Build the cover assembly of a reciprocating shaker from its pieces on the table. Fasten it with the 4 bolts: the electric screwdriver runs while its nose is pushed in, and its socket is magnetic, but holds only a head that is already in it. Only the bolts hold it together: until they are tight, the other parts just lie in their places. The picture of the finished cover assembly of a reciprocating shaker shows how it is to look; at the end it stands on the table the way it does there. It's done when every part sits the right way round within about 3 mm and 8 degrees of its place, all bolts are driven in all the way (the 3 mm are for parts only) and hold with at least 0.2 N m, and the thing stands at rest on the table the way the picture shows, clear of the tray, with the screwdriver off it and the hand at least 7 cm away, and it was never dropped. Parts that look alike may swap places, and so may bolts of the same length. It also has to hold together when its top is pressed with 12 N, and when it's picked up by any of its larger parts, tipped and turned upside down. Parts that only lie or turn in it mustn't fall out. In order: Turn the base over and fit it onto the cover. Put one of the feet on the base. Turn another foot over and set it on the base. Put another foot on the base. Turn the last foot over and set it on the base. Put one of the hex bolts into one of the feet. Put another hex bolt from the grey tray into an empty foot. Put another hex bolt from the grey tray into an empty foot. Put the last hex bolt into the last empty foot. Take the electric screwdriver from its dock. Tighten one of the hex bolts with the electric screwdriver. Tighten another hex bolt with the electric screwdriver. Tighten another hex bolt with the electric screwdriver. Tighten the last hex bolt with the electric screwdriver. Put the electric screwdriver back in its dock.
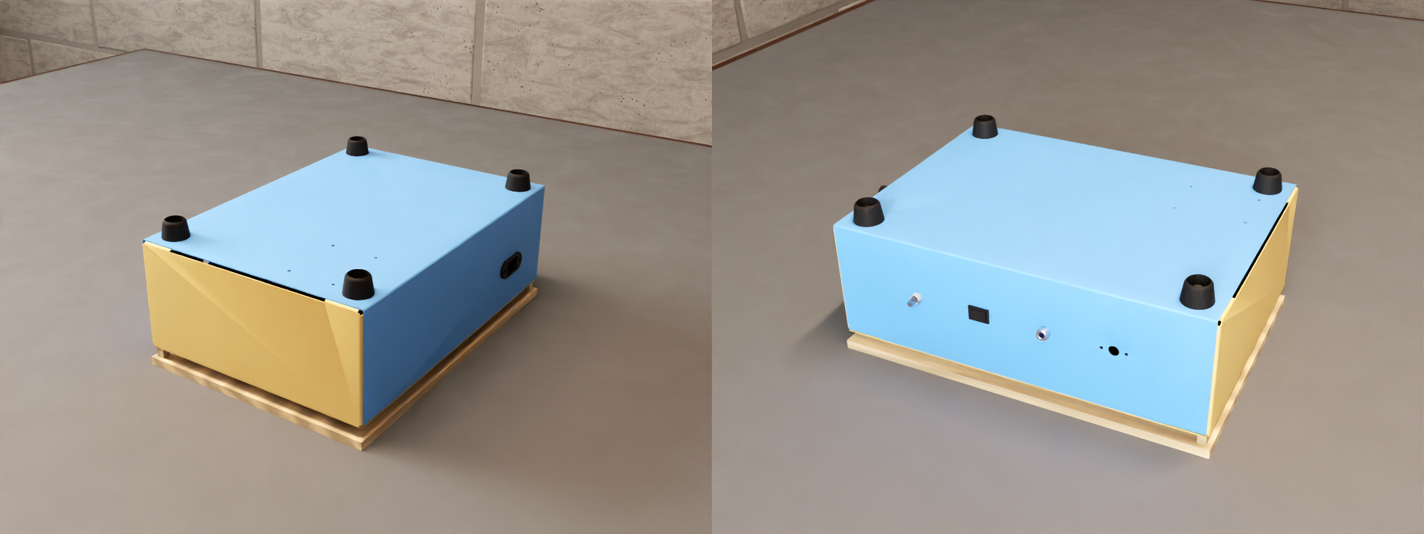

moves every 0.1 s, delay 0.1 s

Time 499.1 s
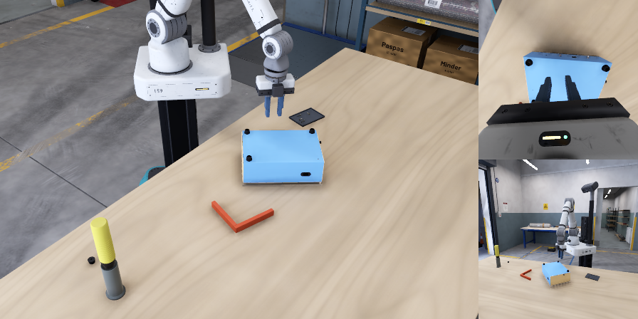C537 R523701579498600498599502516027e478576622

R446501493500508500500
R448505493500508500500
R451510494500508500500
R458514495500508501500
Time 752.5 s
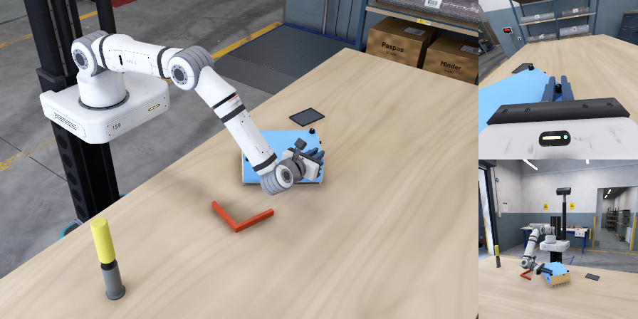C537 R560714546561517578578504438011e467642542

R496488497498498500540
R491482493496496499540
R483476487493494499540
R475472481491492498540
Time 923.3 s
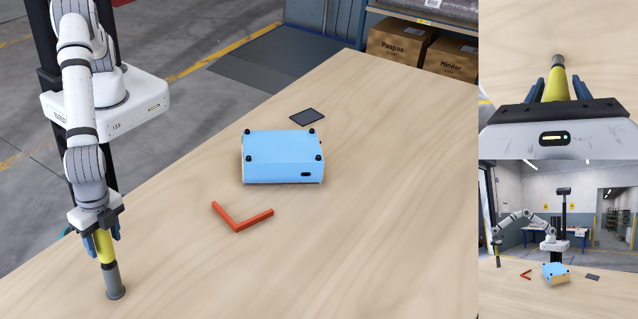C537 R423702440500600500562500579056e405600520

R501460500
R501457500
R500459500
R499467500
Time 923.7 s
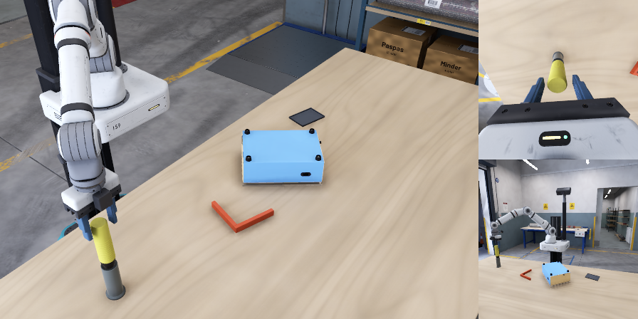C537 R424687440500600500562500578056e404594524

R499476500
R500486500
R500493500
hold
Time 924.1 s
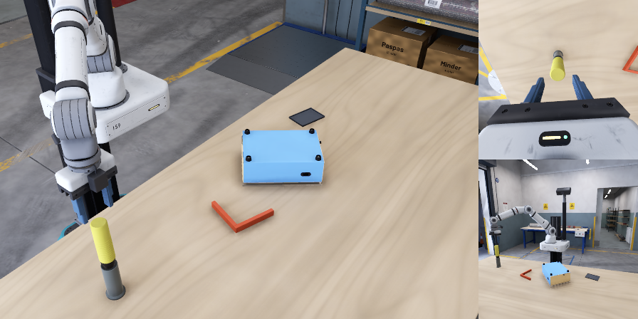C537 R423676440500600500562500578056e404591527

hold
hold
hold
hold
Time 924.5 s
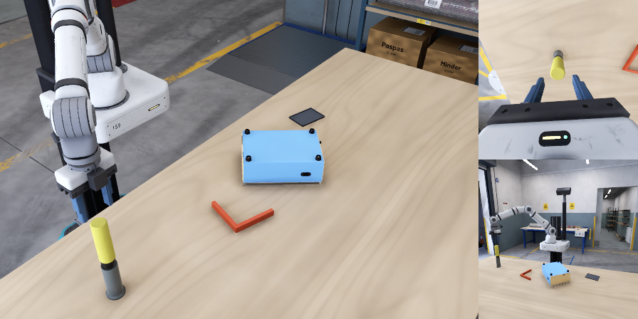C537 R423676440500600500562500578056e404591527

hold
hold
hold
hold
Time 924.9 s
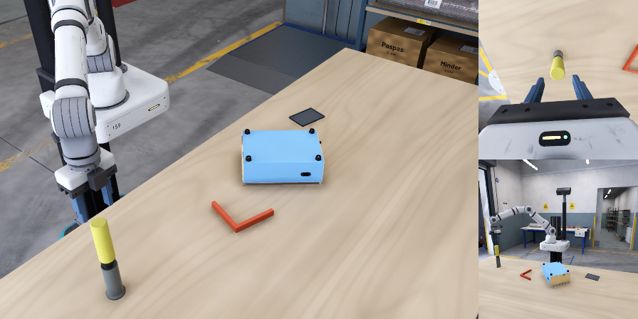C537 R423676440500600500562500578056e404591527

done
